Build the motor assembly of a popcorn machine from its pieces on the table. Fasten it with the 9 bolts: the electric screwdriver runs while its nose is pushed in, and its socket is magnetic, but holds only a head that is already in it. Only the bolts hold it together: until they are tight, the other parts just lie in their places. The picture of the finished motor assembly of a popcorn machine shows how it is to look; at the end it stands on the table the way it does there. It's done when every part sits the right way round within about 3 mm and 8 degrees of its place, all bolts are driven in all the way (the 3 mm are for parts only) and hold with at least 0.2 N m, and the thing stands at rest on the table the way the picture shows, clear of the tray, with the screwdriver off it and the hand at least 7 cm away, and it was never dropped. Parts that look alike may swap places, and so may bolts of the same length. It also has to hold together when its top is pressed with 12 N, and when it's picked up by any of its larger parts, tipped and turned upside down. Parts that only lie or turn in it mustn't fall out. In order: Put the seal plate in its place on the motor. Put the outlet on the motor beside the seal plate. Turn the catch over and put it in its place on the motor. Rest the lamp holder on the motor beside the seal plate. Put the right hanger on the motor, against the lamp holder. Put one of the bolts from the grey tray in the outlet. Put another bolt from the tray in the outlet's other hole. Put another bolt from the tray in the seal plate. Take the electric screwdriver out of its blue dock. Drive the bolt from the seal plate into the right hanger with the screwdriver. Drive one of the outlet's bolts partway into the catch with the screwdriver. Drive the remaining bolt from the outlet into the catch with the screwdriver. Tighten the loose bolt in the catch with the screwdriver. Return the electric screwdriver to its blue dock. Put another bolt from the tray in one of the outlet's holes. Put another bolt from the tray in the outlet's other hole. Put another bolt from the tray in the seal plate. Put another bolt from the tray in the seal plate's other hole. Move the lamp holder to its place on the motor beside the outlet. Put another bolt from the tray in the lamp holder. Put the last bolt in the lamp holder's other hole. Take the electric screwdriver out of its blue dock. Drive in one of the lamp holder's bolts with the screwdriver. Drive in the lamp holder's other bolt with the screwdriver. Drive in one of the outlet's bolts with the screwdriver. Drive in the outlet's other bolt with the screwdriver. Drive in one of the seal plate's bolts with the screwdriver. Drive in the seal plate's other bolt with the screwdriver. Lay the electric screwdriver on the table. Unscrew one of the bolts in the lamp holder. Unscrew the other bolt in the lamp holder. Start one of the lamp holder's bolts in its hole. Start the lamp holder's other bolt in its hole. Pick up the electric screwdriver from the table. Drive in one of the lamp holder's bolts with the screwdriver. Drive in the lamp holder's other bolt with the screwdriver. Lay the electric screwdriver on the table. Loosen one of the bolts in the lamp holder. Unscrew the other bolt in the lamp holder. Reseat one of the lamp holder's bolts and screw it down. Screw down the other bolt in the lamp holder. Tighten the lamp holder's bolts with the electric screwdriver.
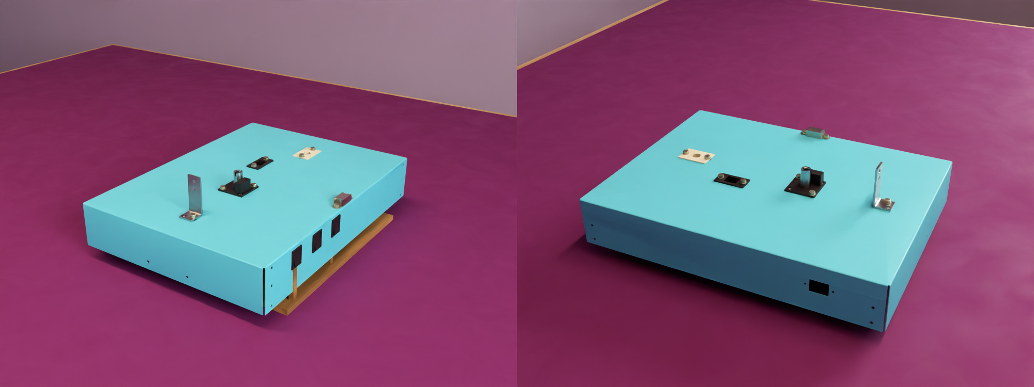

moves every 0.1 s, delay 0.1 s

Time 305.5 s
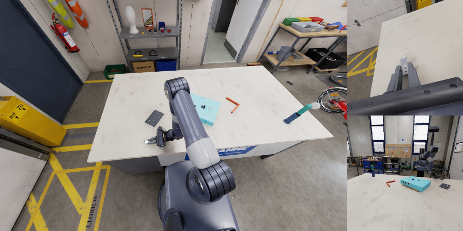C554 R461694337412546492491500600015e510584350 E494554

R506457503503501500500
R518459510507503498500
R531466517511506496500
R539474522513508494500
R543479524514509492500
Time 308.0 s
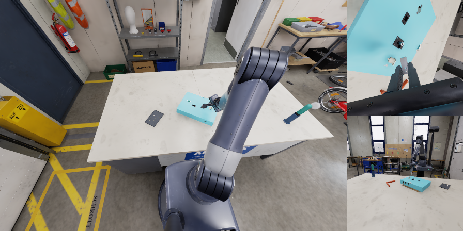C553 R578662403503575566450443566015e561544324 E494554

R549502525498500483500
R551502525497500483500
R550502525497499484500
R548504525497499484500
R549506526496500485500
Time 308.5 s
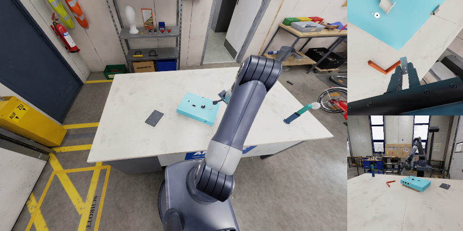C554 R607664418527573563433467567015e570555333 E494554

R548507526496500486500
R549509526496500487500
R550510525496500488500
R550512524496500488500
R547514522497501489500
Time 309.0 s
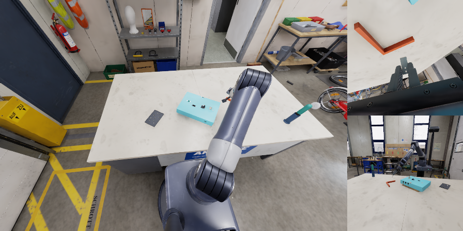C554 R634670432545568558428489569015e579573342 E494554

R541520519498501490500
R531525516498500492500
R517530510499500495500
R504531504
R498527502
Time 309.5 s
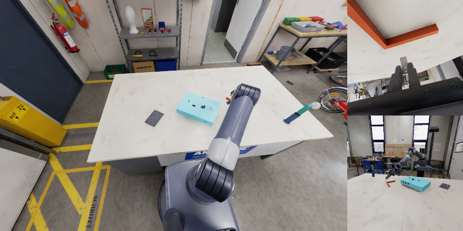C554 R648684439553565555428500570015e585594348 E494554

R498521501
R498512500
hold
hold
hold
hold
